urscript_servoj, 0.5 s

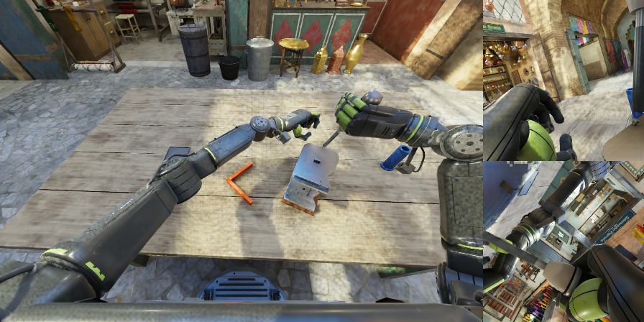R joints 14 45 15 118 102 -59 -123, 494 -263 306, 96 26 -5, -27 96 -6, 0, tips 15 42 123, 20 49 124, 4 44 122, -12 47 122, -28 52 110. L joints 63 -9 -65 43 124 -23 -54, 585 -264 150, 6 -74 -67, -51 55 -66, 7, tips 18 -31 106, 18 -63 108, 6 -43 74, -9 -40 66, -21 -39 60. Torso joints 358. Base. Head 0 50. Camera 100 -3 562, 64 0 -77, 0 -100 0
servoj([0.2513, 0.7789, 0.2585, 2.0561, 1.7777, -1.0366, -2.1528]) # right
rq_move(255) # right
set_thumb([0.015, 0.042, 0.123]) # right
set_index([0.020, 0.049, 0.124]) # right
set_middle([0.004, 0.044, 0.122]) # right
set_ring([-0.012, 0.047, 0.122]) # right
set_little([-0.028, 0.052, 0.110]) # right
servoj([1.1068, -0.1622, -1.1342, 0.7570, 2.1716, -0.4065, -0.9485]) # left
rq_move(236) # left
set_thumb([0.018, -0.031, 0.106]) # left
set_index([0.018, -0.063, 0.108]) # left
set_middle([0.006, -0.043, 0.074]) # left
set_ring([-0.009, -0.040, 0.066]) # left
set_little([-0.021, -0.039, 0.060]) # left
set_torso([0.358])
set_base([0.000, 0.000, 0.0000])
set_head([0.0008, 0.8719])

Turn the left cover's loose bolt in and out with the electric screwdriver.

servoj([0.2100, 0.7386, 0.2910, 2.0529, 1.8033, -1.0397, -2.2356]) # right
set_thumb([0.020, 0.066, 0.112]) # right
set_index([0.018, 0.026, 0.111]) # right
set_middle([0.005, 0.042, 0.121]) # right
set_little([-0.027, 0.052, 0.109]) # right
rq_move(235) # left
set_little([-0.021, -0.040, 0.059]) # left
